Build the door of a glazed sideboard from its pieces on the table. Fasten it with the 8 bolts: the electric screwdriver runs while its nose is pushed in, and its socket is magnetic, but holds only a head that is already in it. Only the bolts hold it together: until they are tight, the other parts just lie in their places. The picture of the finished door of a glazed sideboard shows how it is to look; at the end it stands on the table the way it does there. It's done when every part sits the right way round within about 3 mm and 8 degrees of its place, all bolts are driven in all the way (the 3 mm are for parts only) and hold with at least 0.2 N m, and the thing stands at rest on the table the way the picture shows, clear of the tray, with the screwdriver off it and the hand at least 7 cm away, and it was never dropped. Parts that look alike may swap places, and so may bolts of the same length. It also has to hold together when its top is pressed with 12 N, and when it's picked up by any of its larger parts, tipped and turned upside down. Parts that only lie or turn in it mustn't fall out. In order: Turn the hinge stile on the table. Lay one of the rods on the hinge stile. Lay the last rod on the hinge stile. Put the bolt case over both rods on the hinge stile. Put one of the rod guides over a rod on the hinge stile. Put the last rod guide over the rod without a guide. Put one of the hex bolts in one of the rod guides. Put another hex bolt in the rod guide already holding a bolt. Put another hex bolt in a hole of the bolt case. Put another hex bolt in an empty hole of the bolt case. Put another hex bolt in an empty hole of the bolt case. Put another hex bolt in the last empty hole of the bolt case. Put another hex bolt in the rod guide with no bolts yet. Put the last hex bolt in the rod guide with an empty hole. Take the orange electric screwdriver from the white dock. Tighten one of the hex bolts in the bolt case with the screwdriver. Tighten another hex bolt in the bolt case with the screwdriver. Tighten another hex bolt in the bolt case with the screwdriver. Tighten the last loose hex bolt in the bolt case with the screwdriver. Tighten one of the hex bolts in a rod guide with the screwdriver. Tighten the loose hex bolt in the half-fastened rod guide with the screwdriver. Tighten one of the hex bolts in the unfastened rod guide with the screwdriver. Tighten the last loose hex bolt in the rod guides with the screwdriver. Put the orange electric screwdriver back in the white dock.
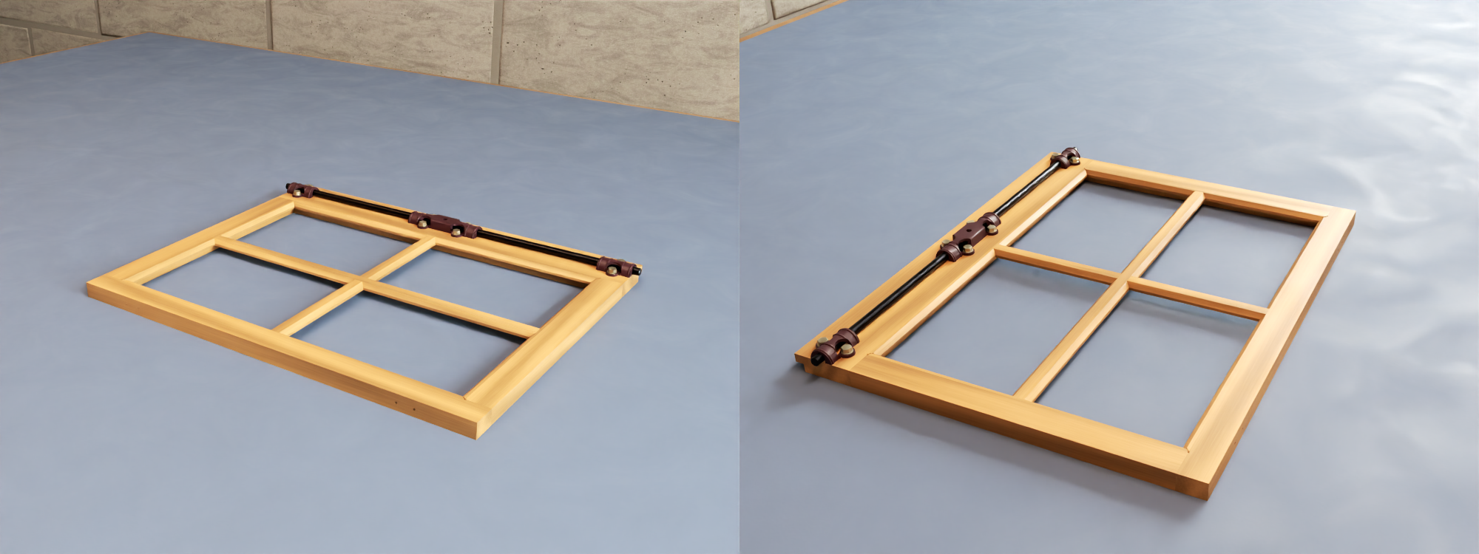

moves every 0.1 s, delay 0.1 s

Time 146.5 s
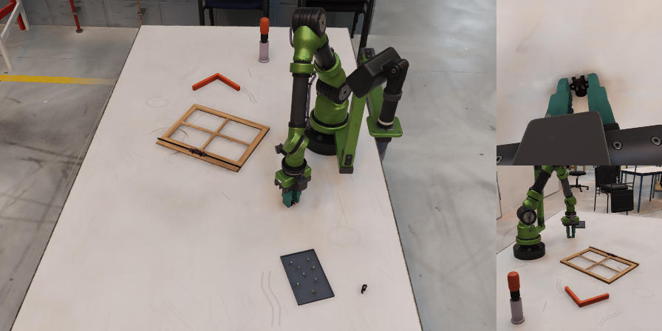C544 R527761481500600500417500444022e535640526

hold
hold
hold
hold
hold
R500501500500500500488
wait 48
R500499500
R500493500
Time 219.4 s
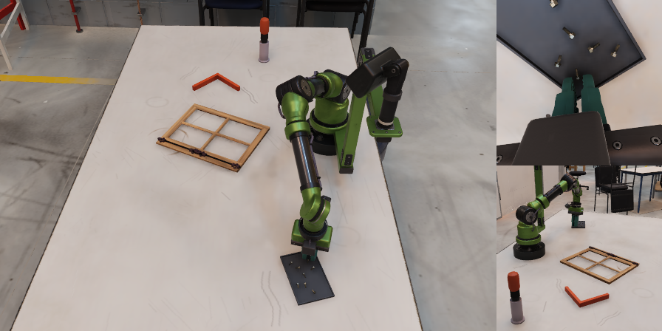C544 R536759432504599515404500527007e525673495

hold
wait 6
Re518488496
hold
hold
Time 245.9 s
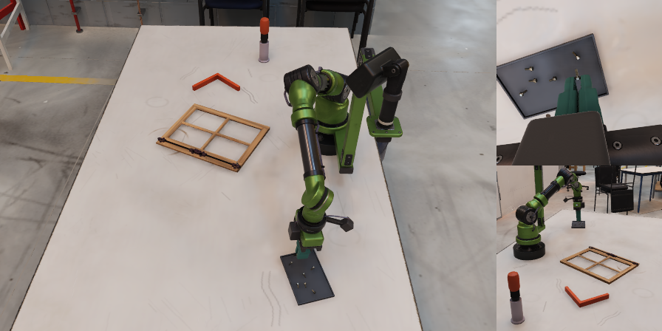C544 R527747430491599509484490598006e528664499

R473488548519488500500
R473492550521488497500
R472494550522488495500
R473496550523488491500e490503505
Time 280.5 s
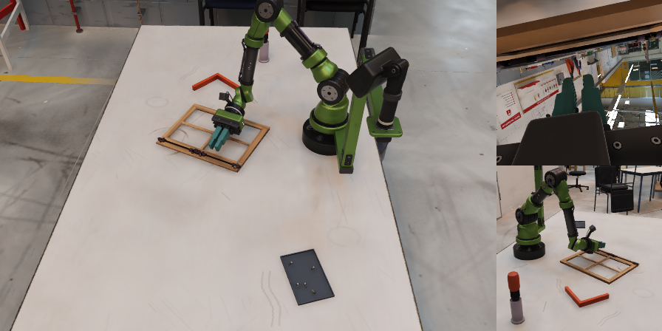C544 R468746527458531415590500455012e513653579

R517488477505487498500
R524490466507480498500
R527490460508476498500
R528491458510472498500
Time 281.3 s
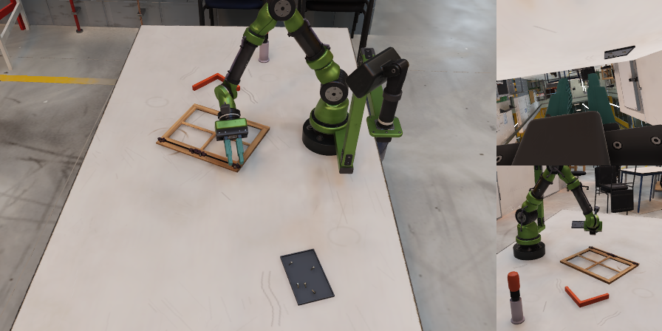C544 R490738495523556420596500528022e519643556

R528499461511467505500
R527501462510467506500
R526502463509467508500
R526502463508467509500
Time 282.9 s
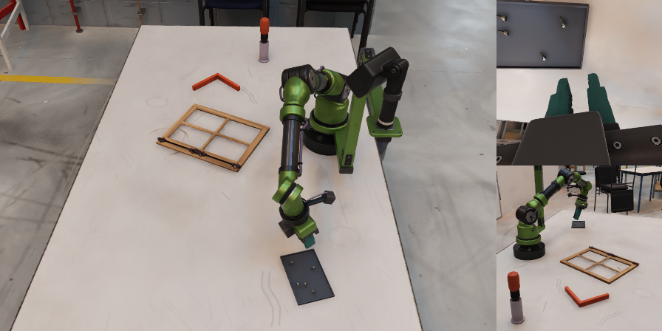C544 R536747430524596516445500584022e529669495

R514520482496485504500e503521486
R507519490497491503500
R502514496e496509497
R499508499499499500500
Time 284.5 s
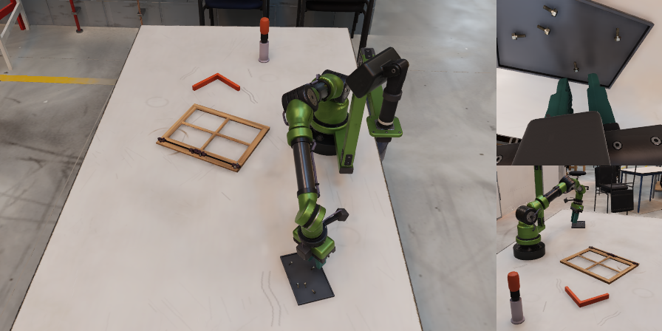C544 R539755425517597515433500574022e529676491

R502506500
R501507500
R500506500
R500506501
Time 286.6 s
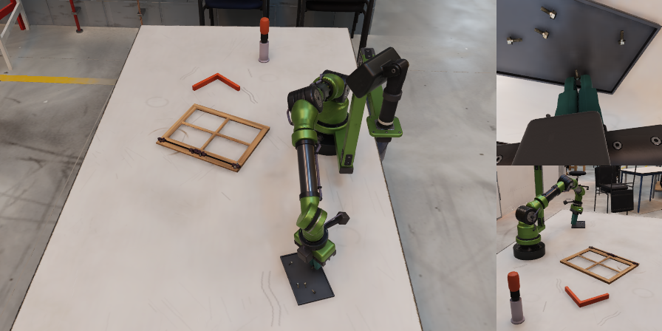C544 R540756425516597515433500574006e530675490

R484472518503512496500
R477478528503516495500
R472486535504519494500
R469491537504521493500
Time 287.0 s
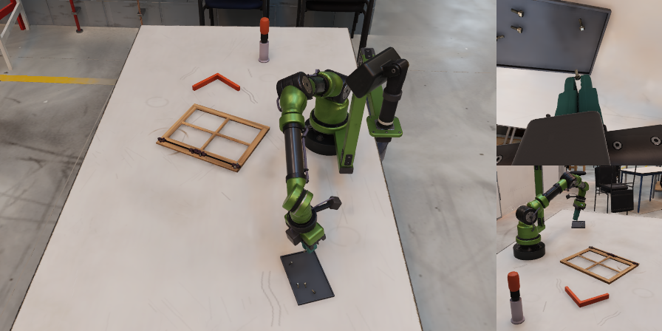C544 R532746434525596515449500586006e521667502

R468494536504522492500
R468495536503523491500
R468495536502524491500
R470495536501525490500
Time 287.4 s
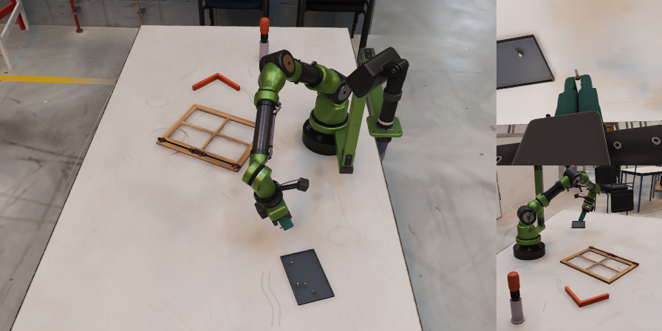C544 R518744450541591508481500598006e512661518

R471495535501526490500
R470496534500527490500
R469498534498527490500
R468498535497528489500
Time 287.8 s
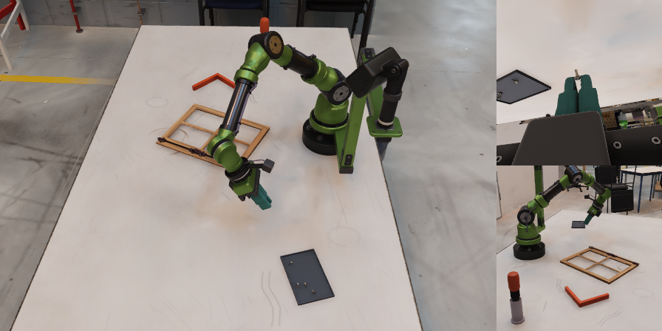C544 R505742465553584488521500598006e506657535

R467497536496528489500
R467498537495529490500
R467499537494529491500
R467499536493529492500e501500546
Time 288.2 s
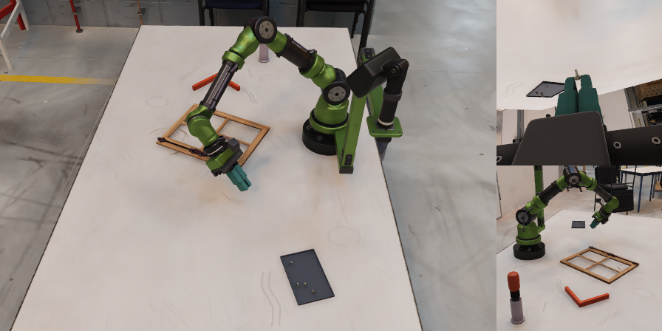C544 R490741481554573459561500579006e504656554

R468498536492530493500
R468499536491530494500
R467500537490529495500
R468502539490529495500
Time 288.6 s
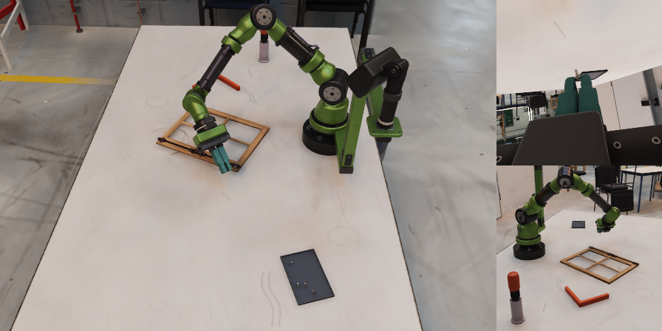C544 R476740497535561429589500545006e507657573

R469504540490529497500
R468504540489529498500
R466504540490528499500
R464504541491526500500
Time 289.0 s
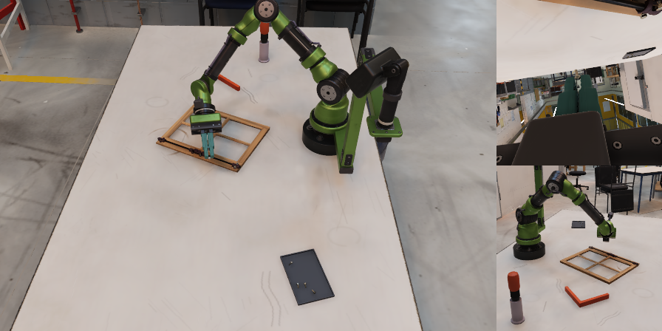C544 R462742515502547412600500503006e512661589

R463505541491524502500
R465507541492522503500e509523532
R468509538493519502500
R472509531495515502500
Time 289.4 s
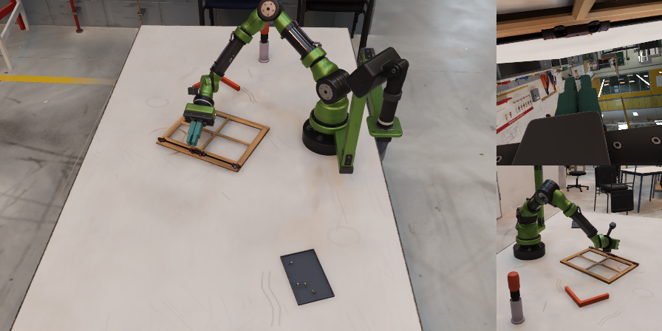C544 R447744533470535411595500468006e515670602

R478510522497511501500
R486510513498507501500
R493509507499504501500
R498505503
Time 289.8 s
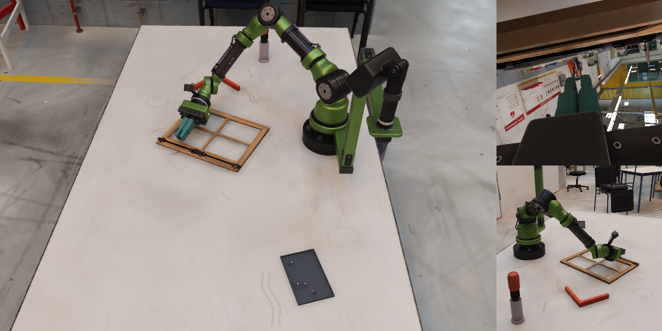C544 R438749541457530415589500455006e515676606

hold
hold
hold
hold
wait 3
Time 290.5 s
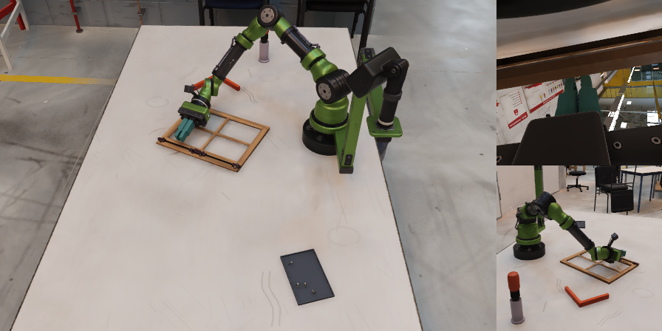C544 R438749542456530415589500454006e515676606

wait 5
R503500497
R507500493
R512501489
R517501485
R519501484
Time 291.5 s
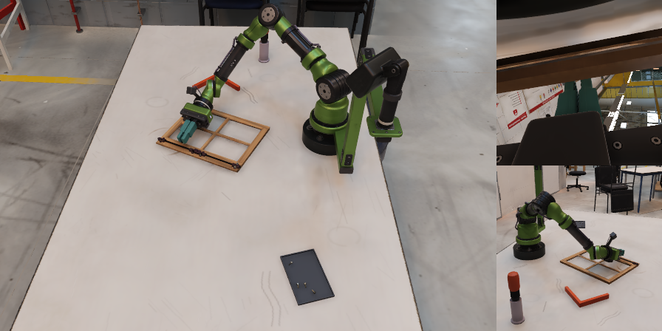C544 R442750538456530415589500454006e517675607

R517501486499500499500
R511503490
R505506495
R502505499
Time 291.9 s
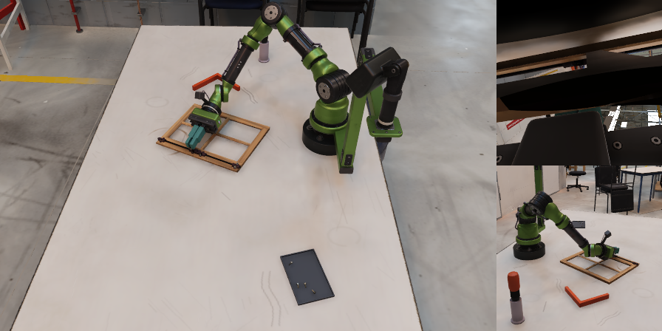C544 R448751533456530415589499454006e518676609

R500502500
R500501500
hold
hold
hold
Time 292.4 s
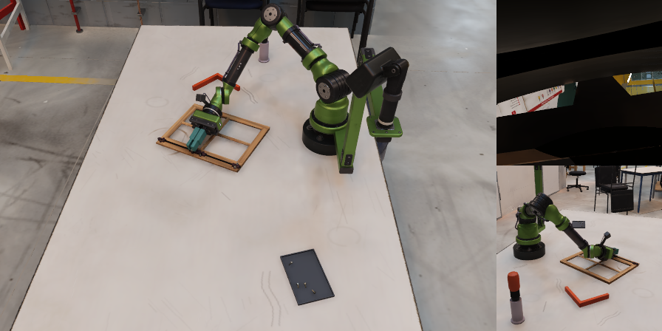C544 R449752533457530415589499454006e518677609

R500503500
R500506500
hold
hold
R500500500
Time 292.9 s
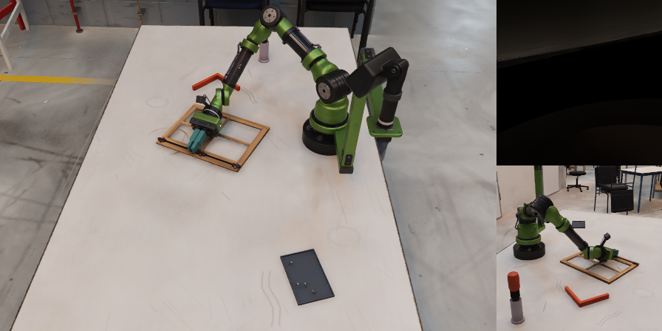C544 R449753533457530415589499454006e517678609

hold
hold
hold
R500500499
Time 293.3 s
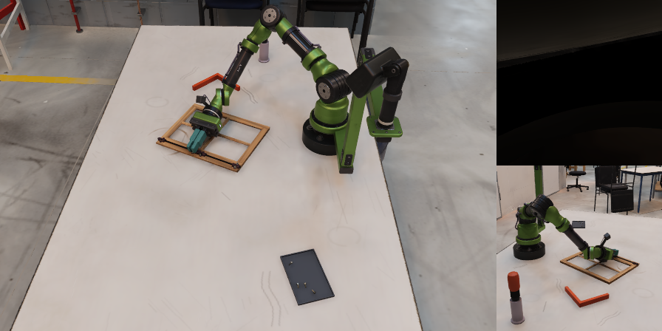C544 R449753533457530415589499454006e517678609

hold
R500500499500500500514
R500500500500500500505
hold
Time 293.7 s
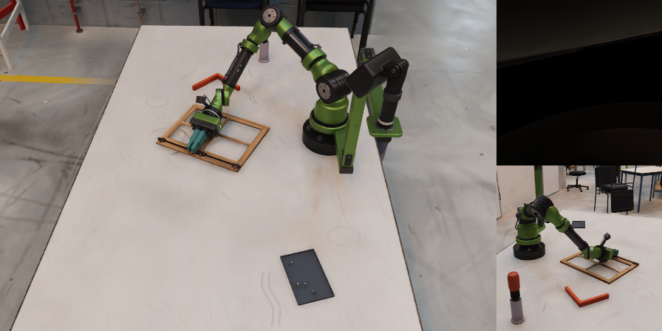C544 R449753532457530415589499454006e517678609

hold
hold
hold
hold
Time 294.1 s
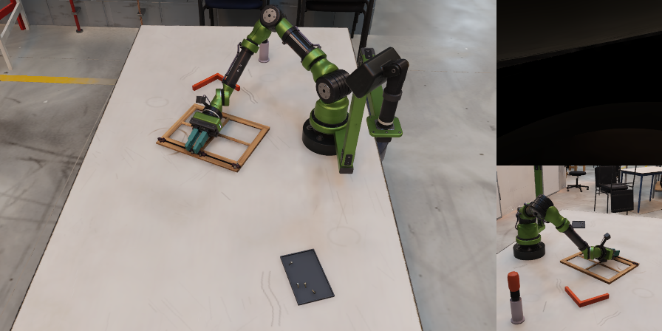C544 R449753532457530415589499454020e517678609

hold
hold
hold
hold
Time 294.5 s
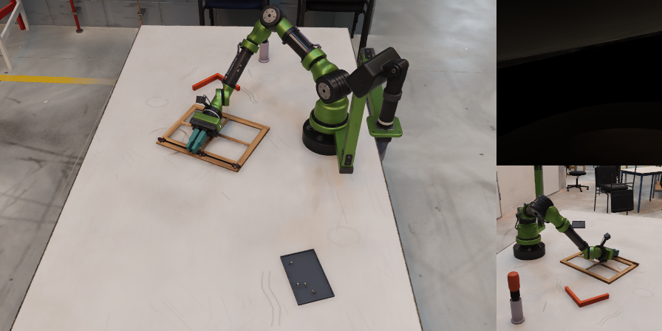C544 R449753532457530415589499454011e517678609

hold
hold
R500496500
R500491500
R504489499
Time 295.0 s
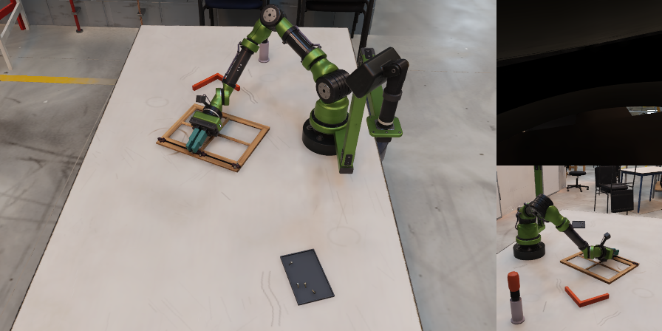C544 R449752532457530415589499454011e518677609

R511490498
R518493497
R523495496
R521496497
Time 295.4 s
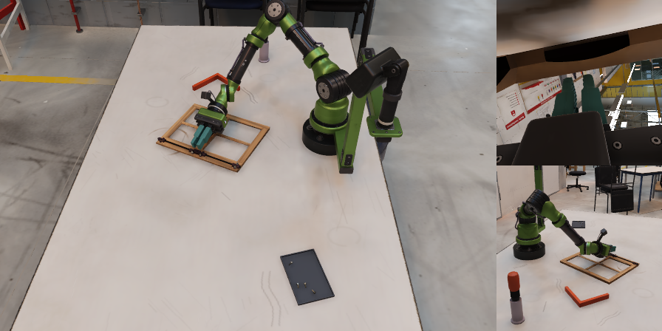C544 R456748531456530415589499454011e522673610

R516498498
R509499498
hold
hold
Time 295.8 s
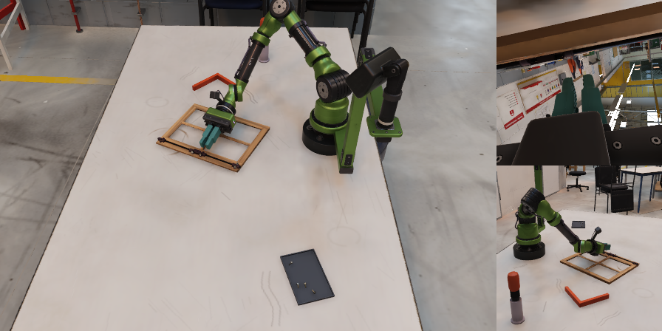C544 R460748530457530415589499454011e525672612

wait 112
R501499500500500500511
R502495499501499501500e499490493
R503490495503498501500e498478484
R511488482507494503500e495469473
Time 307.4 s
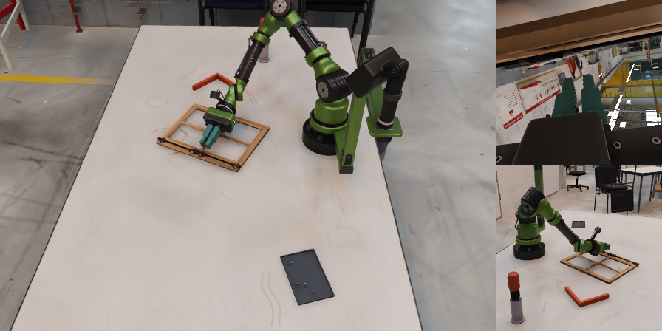C544 R461746530457531415589500455014e524667608

R520489469510490506500e495468469
R525491461514487508500
R526492458517484509500
R528492456518481511500
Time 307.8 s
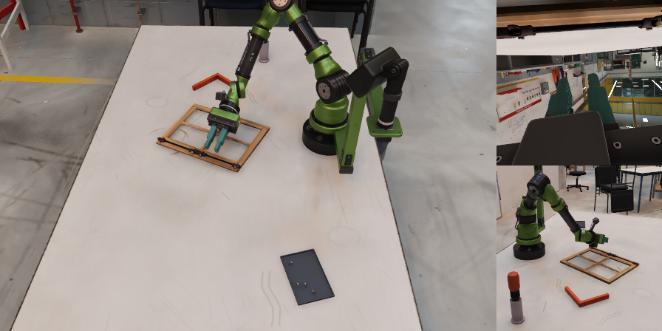C544 R469742516467542415595515471022e523654594

R530492456519478512500
R530494456520475513500
R529496455520473514500
R528498456518472515500
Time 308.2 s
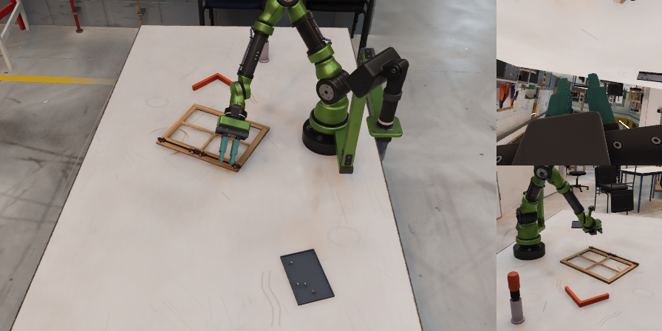C544 R482739497486562423593536512022e525642573

R527500458517472515500
R526500461517471515500
R526500462517470514500
R526501461516470514500
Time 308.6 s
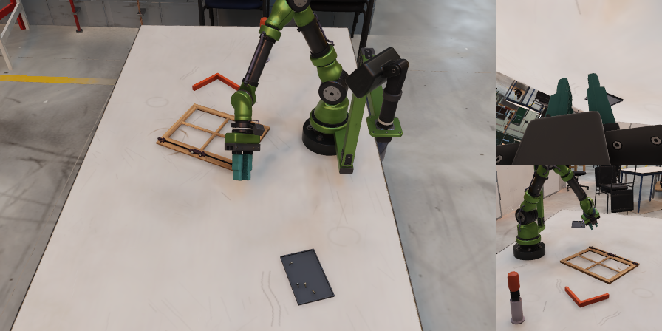C544 R493738479500579439567545559022e529637552

R526501460515469514500
R526502460514468513500
R526504461514468513500
R526506460514468513500
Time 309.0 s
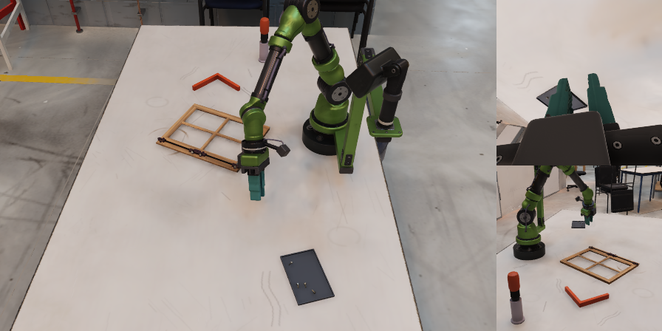C544 R505739461507591460523537590022e531638534

R526506458513468512500
R527509458512470511500
R528512459511471510500
R528513460510473509500e499528458
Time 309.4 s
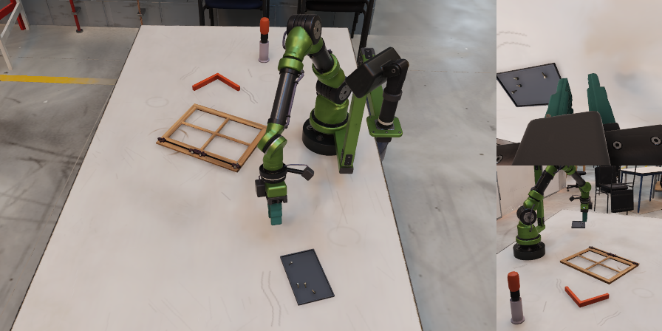C544 R516743443504598482474519595022e532647515

R525514462510475508500e495533461
R517517472508480507500e493532469
R510521483505486505500e492527478
R504519493502492502500
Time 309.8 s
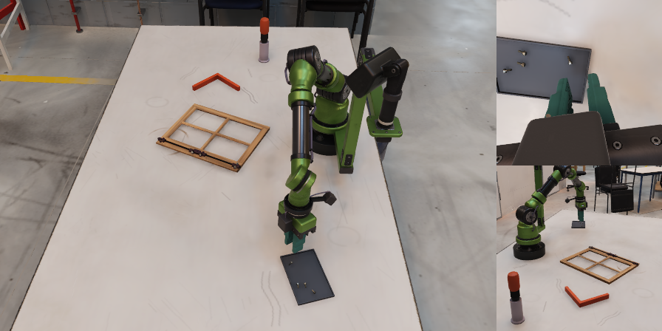C544 R525750430497600496443502582022e530660501

R501514498501496501500e493510495
R499508500
hold
hold
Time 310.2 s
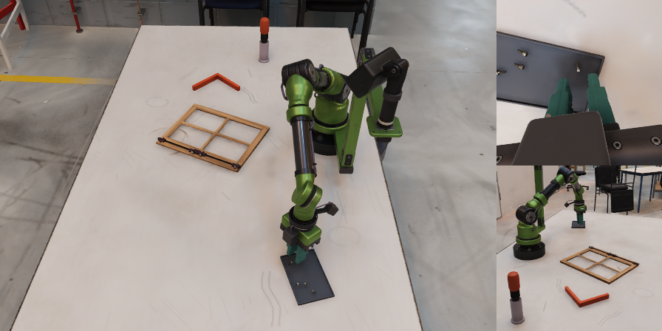C544 R526755428495600497438499579022e528663500

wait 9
R500500500500500500489
R500503500500499500500
R500507501
R500509501500499500500
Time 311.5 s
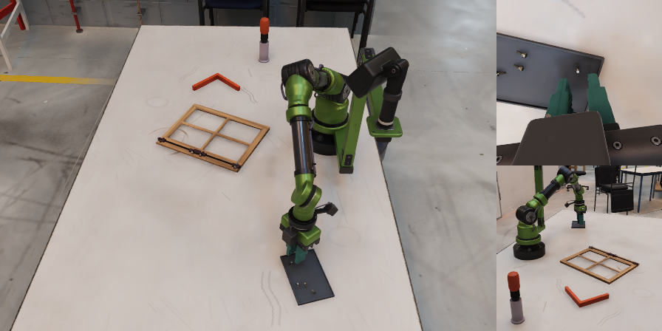C544 R526756429496600497438499578022e528663499

R500508500
R500507500500499500500
R500506500
R500504500
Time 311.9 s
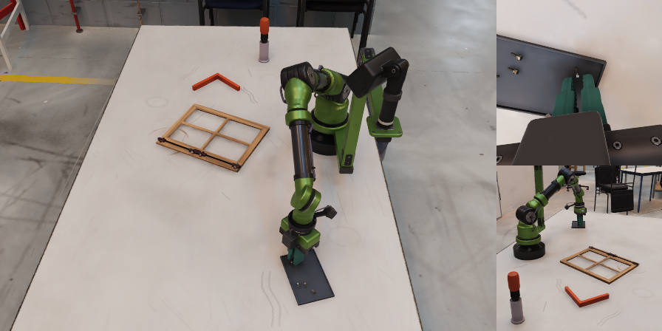C544 R526759429496600497437499577011e527665499

hold
hold
hold
Re506496499
R500500500500500500489
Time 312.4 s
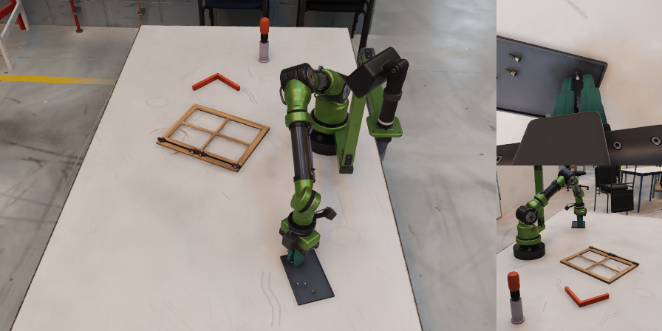C544 R526760429496600497437500577011e528665498

hold
hold
hold
hold
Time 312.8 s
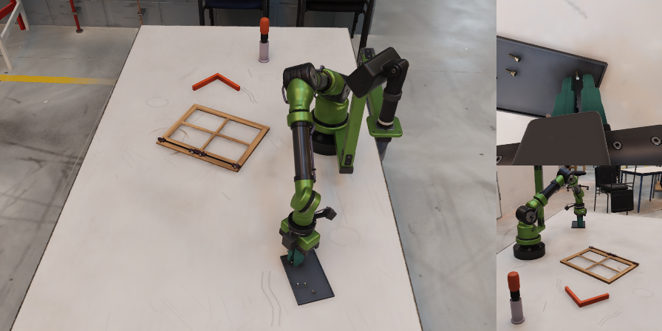C544 R526760429496600497437500577008e529664498

hold
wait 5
Re507496499
hold
R500495500
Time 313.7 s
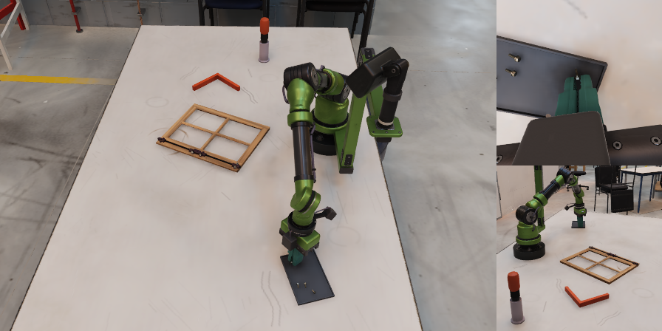C544 R526760429496600497437500577006e531663498

R500488501e497496505
R497478505501505498500
R492471514503513495500
R486472525505521491500
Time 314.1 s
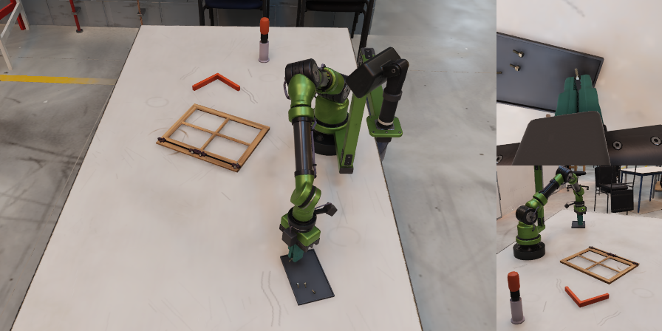C544 R525753430497600498441500581006e529659502

R481479537506526488500
R477486542506530486500
R475491542505532485500
R475493541503532484500
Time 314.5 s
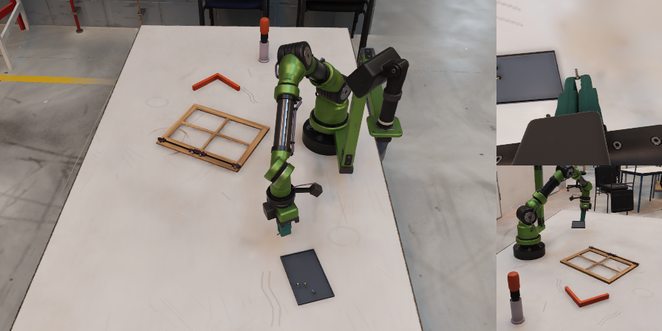C544 R516744446516599503478501598006e522654514

R476494541501533484500
R477495540499533484500
R478497539496533484500
R478497537494533485500
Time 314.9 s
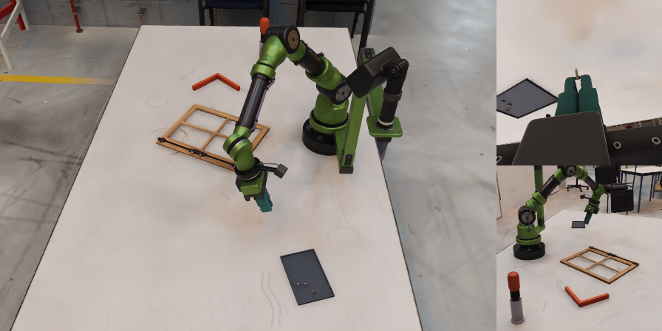C544 R506742463538592489527500596006e516649531

R477498536493533486500
R477499535491533486500
R478499534489533488500
R478499533488532490500
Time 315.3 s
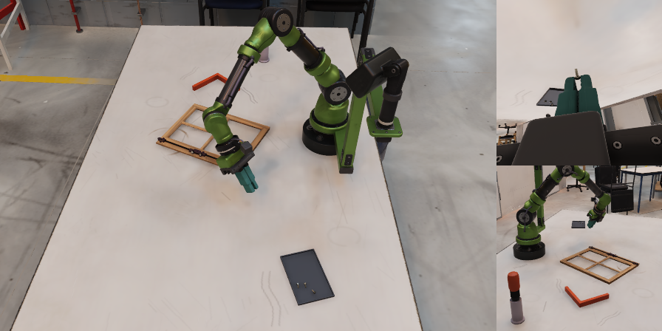C544 R496741479543579456571500570006e514646549

R479499534487532491500
R478500536486533492500e505501546
R476502539485533495500
R474503541484533497500
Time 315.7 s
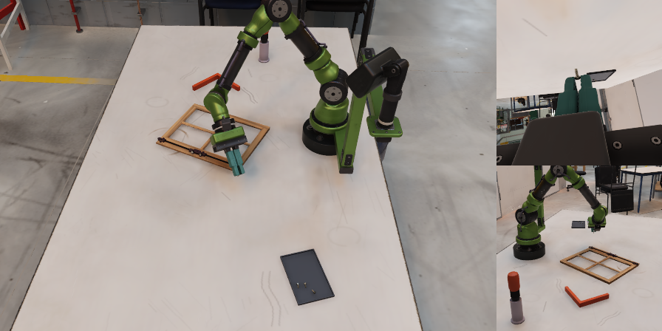C544 R486741495522562425596500528006e516647568

R473504542484533498500
R473506543485532500500
R473508544486530502500
R475509541488525503500
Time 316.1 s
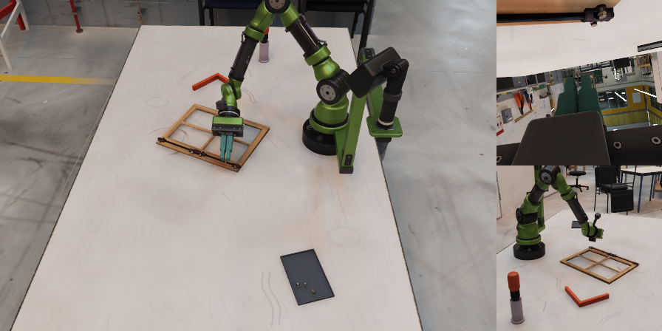C544 R475743514482543411598500480006e519654590

R479509535491519503500
R487509524495513502500
R494510513498508502500
R498508505499503501500
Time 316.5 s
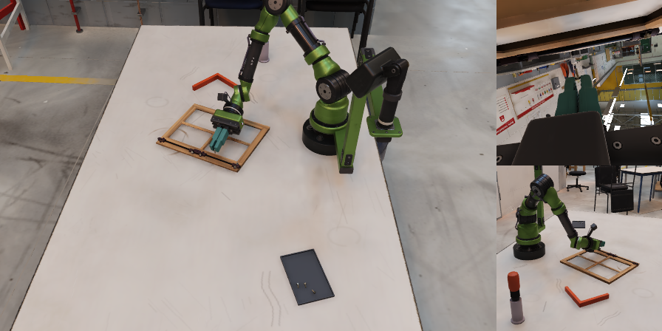C544 R467747527458531415590499456006e520662601

R500504502499501500500
hold
hold
hold
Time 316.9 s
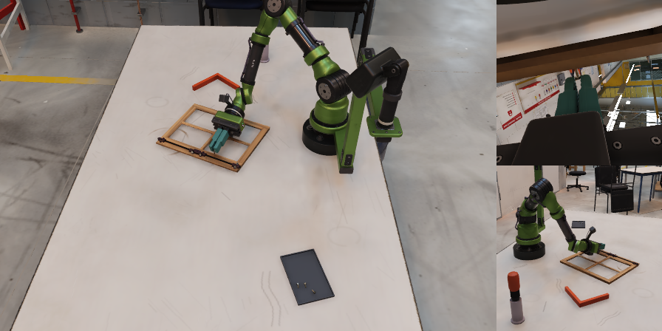C544 R467749528456530415589499454006e520663602

hold
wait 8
R497500501
R492501504
R487502507
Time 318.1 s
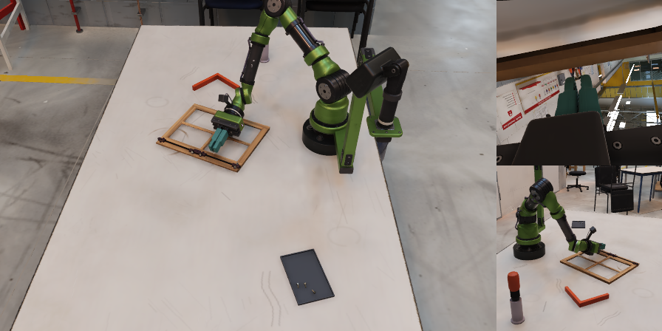C544 R466749528457530415589499454006e520664601

R482502510
R482501511
R484502509
R490504506
